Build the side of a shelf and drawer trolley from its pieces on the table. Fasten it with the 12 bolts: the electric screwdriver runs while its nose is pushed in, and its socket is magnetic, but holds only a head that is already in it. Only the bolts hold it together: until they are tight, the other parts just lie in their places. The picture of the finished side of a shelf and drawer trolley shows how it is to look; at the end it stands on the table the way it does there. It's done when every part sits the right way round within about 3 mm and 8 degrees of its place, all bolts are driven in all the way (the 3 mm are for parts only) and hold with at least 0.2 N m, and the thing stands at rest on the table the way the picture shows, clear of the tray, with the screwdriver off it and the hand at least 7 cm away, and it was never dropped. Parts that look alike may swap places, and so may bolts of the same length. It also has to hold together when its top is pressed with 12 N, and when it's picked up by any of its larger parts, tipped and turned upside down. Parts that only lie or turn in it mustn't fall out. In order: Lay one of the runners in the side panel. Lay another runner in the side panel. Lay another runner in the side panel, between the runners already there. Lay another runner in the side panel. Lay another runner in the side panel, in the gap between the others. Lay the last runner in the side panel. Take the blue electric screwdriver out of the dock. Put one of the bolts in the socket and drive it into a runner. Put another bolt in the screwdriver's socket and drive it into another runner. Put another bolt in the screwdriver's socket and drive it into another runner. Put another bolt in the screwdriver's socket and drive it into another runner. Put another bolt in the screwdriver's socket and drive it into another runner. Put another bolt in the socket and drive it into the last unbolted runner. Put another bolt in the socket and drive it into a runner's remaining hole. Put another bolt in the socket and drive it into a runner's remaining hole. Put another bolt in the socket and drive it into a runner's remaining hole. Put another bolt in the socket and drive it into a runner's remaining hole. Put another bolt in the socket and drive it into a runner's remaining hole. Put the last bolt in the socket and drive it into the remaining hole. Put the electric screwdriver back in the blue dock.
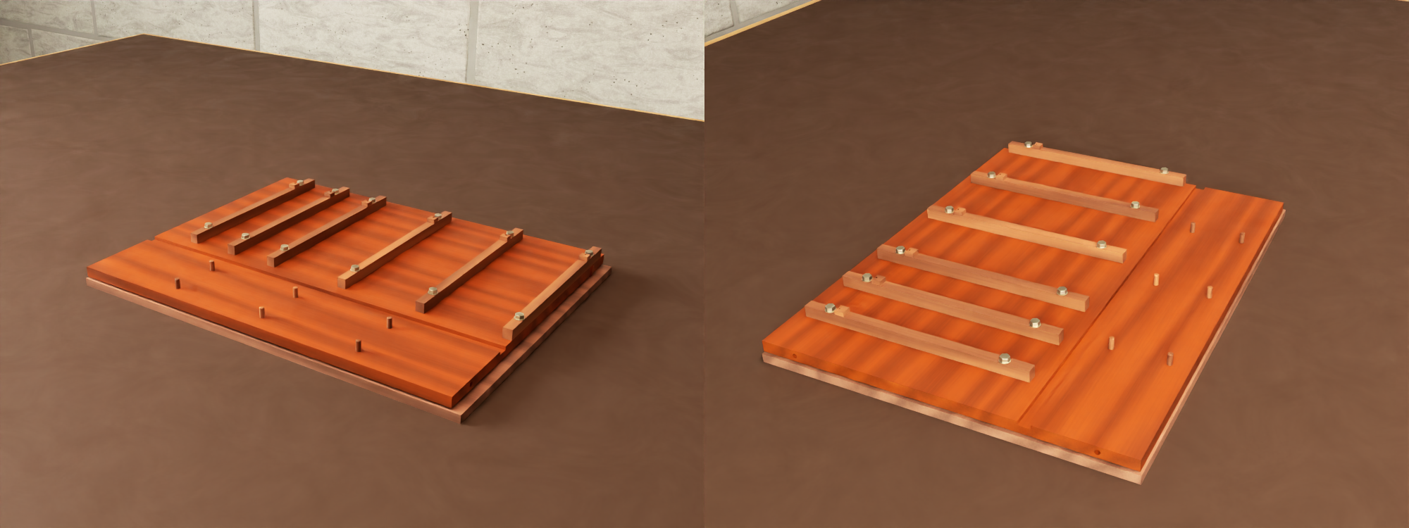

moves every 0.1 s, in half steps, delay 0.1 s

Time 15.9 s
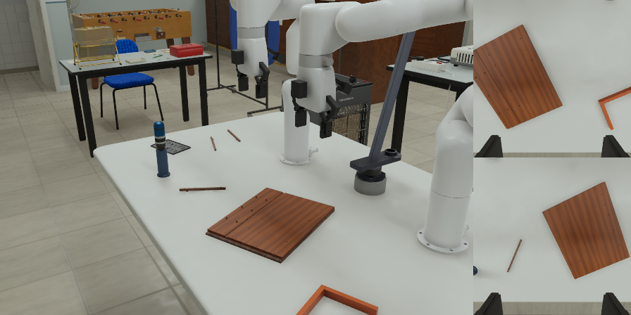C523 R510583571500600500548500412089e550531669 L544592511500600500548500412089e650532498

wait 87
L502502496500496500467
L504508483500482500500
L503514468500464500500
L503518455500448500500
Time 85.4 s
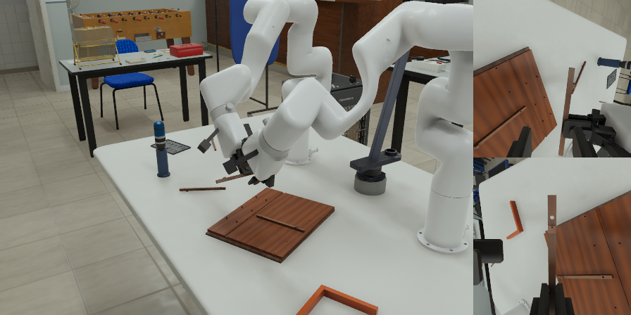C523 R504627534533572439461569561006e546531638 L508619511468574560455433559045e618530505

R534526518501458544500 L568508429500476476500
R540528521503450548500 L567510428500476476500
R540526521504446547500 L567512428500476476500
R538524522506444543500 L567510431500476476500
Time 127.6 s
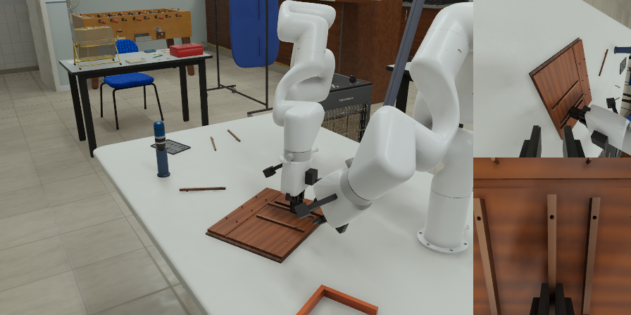C523 R539661540501600500559500581006e559537621 L541625471466571562466429562022e626530501

R500500500
hold
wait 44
R500500500501500502500
R499502498
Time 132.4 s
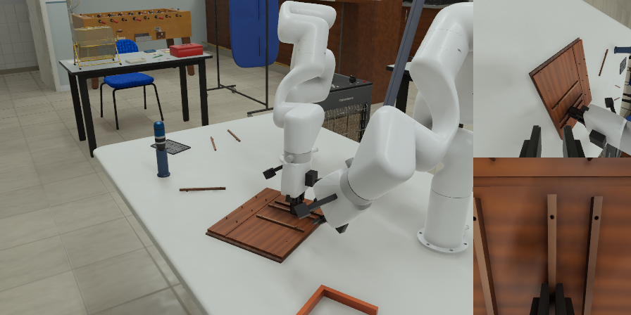C523 R539661540501600499559500581006e560537620 L541625471466571562466429562022e626530501

R500504497501500502500
hold
R502502499
R500504500
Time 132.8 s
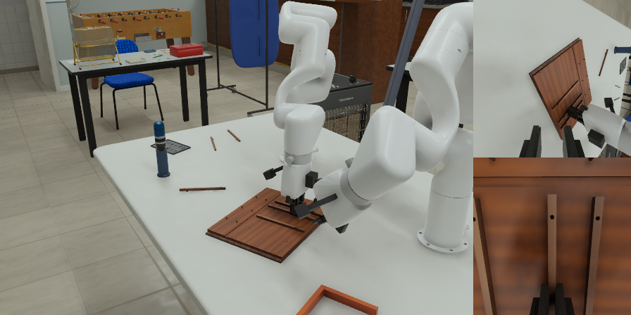C523 R539662540500600500559500581006e560537620 L541625471466571562466429562022e626530501

R500504500
R500504500
hold
R500504500
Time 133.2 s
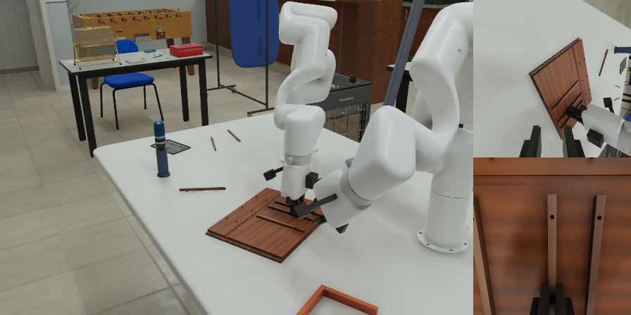C523 R539663540500600500559500581006e560538619 L541625471466571562466429562022e626530501

R500500500
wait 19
R500500500500500500514
hold
hold
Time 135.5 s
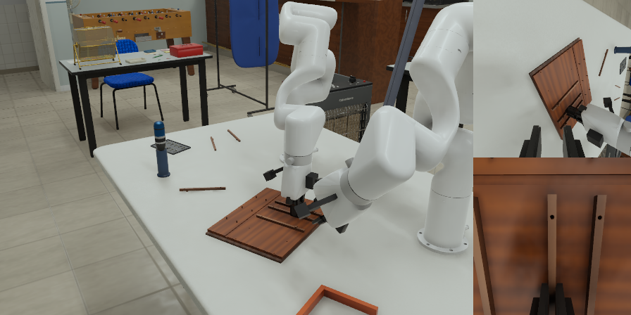C523 R539663540500600500559500581010e560538619 L541625471466571562466429562022e626530501

hold
hold
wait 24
R500496500500500500536
R499482498
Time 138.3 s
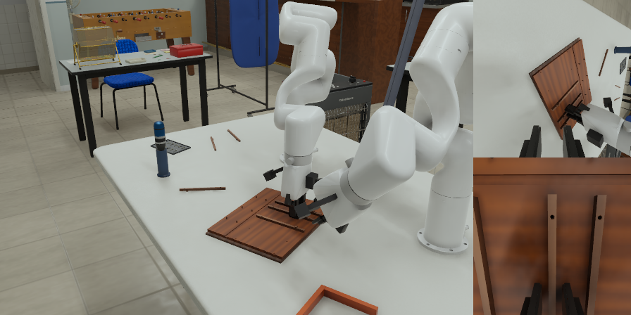C523 R539663540500600500559500581020e560537619 L541625471466571562466429562022e626530501

R497460500
R496434501500498500500
R487422509500494500500
R470420521500488500500
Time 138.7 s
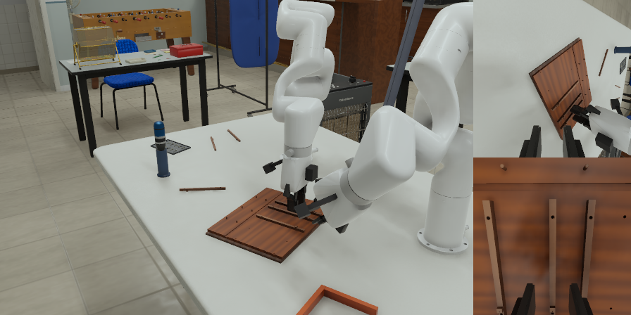C523 R539653540500600500558500582043e557533628 L541625471466571562466429562022e626530501

R448434538502482499500
R429458552502478499500
R417484563503478500500
R418498564501478502500
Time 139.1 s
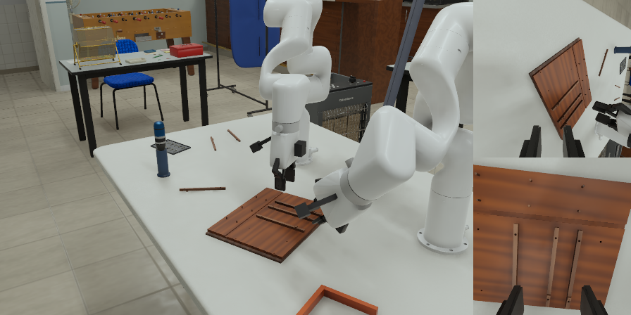C523 R529641547500600499548500588056e551531638 L541625471466571562466429562022e626530501

R417502563500480500500
R414502565500480500500
R419502566502478499500
R418502564500478500500
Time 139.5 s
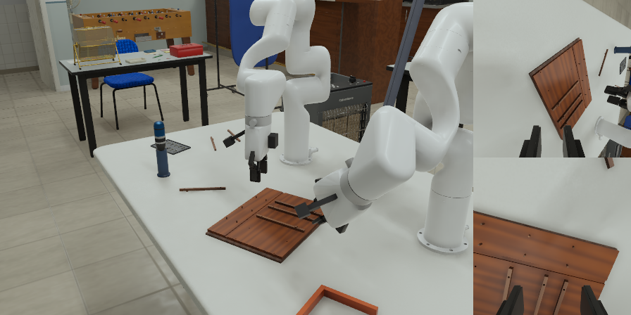C523 R511641561500600500533500594056e546530647 L541625471466571562466429562022e626530501

R420504563500478500500e483502529
R420502563501478502500
R415500564501480502500
R417498563500480500500
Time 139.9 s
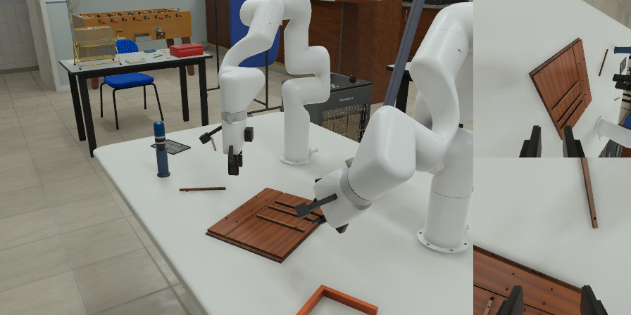C523 R492642576500600500515500599056e543530655 L541625471466571562466429562022e626530501

R417500560500480500500
R423512557500480500500
R433532551500484500500
R450562537500490500500
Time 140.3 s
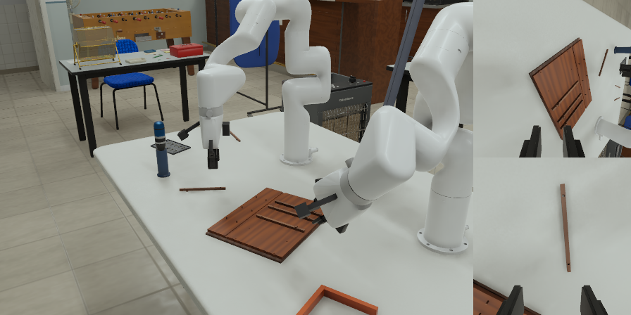C523 R476642588501600500502500600056e542530653 L541625471466571562466429562022e626530501

R469576519501494502500
R481568512
R488548508 L500500500
R497524500
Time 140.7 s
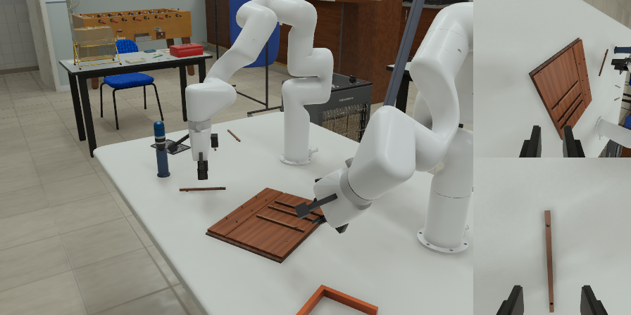C523 R468657594501600501496500600056e543534630 L541625471466571562466430562022e626530501

hold
hold
hold
hold
hold
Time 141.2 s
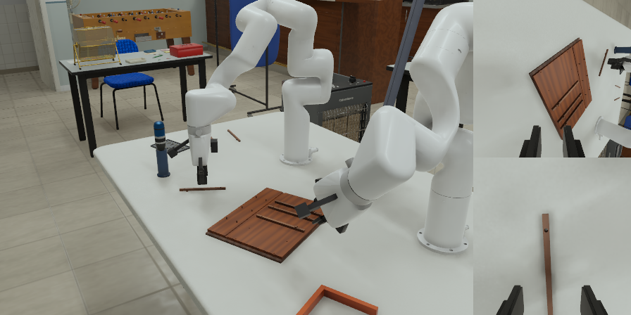C523 R468659594501600500496500600056e543534629 L541625471466571562466429562022e626530501

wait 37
R497502500500500500470
R494504500
R493506498
R495506497500498500500
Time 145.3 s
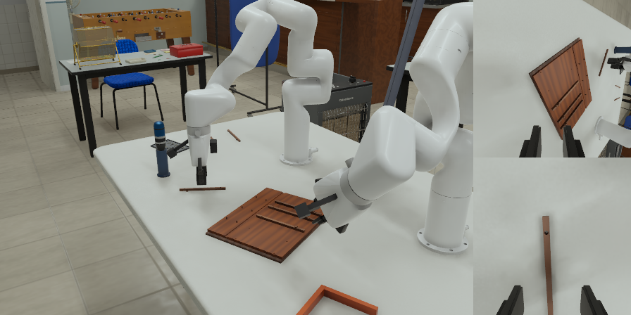C523 R467659594501600500497500600053e543534628 L541625471466571562466429562022e626530501

R493506498
R490506498
R492508497498498501500
R490508498
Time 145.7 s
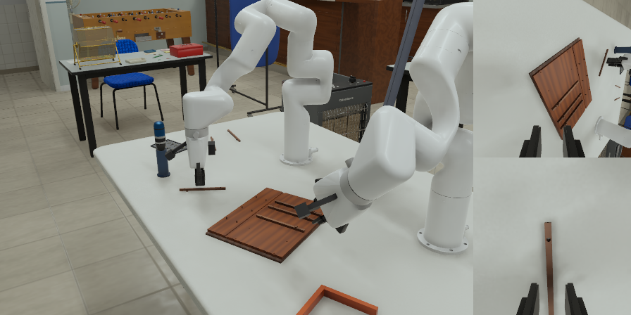C523 R466661593501600500495500600026e542535625 L541625471466571562466430562022e626530501

R490508501500498500500
R493508498
R493508498e498508483
R493506495500498500500
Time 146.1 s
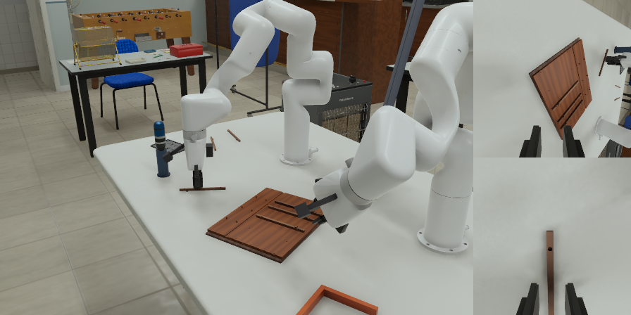C523 R464663593500600500494500600026e541537622 L541625471466571562466430562022e626530501

R493506495
R494506500
R500508500
R500508500
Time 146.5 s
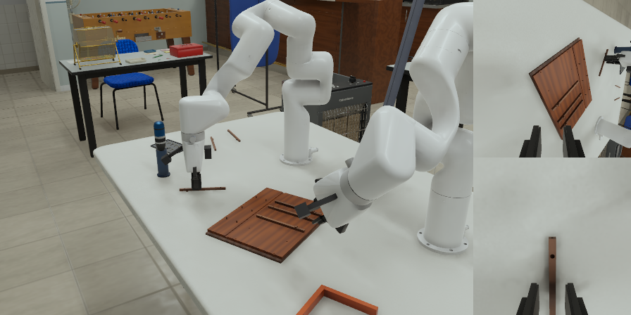C523 R463664592501600500493500600026e540538620 L541625471466571562466430562022e626530501

R498510504
R500508503
R500508503
R500506500
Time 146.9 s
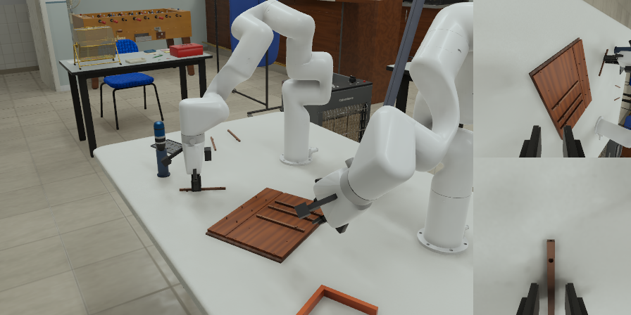C523 R462666593500600500493500600026e539539618 L541625471466571562466429562022e626530501

hold
R500500500
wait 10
R500500500500500500474
hold
hold
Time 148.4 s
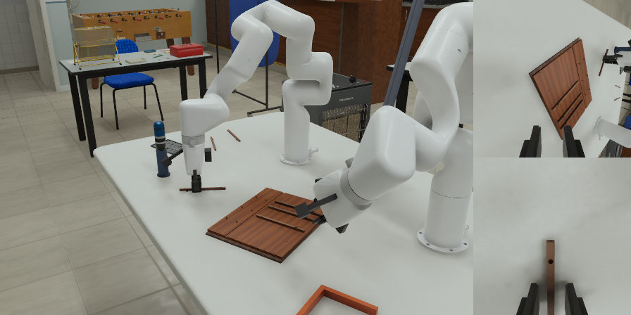C523 R463666593500600500493500600026e539539618 L541625471466571562466429562022e626530501

hold
hold
hold
hold
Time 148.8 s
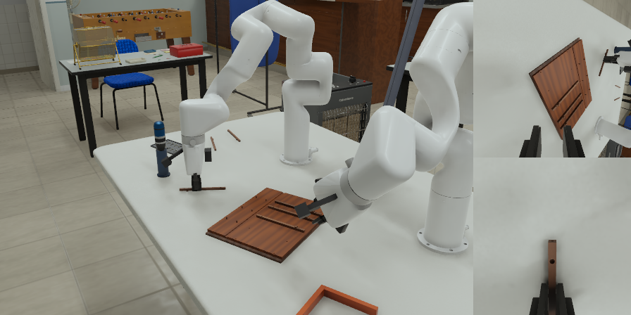C523 R463666593500600500493500600006e539539618 L541625471466571562466429562022e626530501

hold
hold
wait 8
R500498500 L498500501500500500505
R500480500 L490494516507500505500
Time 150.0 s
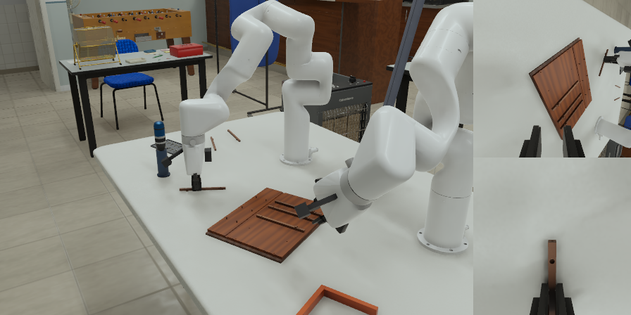C523 R463666593500600500493500600006e539539618 L541625471466571562466429562022e626530501

R500458500 L479490534515500508500
R502442499496498498500 L470484551523500511500
R506436495492496494500 L465476560530500516500
R507426486479494489500 L462470568533500519497
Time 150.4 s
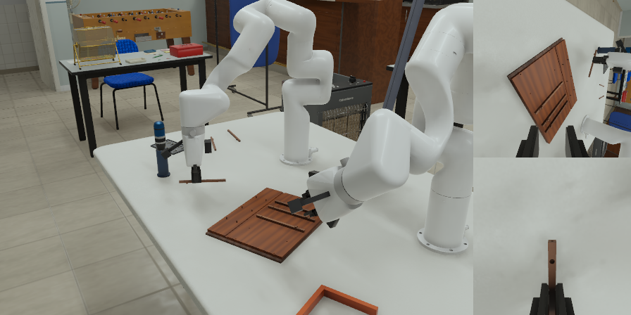C523 R463657593501600498492502600006e541536624 L537622479462560570471420553027e625530500

R512426474469490482500 L463472567533500519500
R515424468460490479500 L459470568534500521500
R523428456457488479500 L458472564536500519500
R526438448456488480500 L453470565536500519500
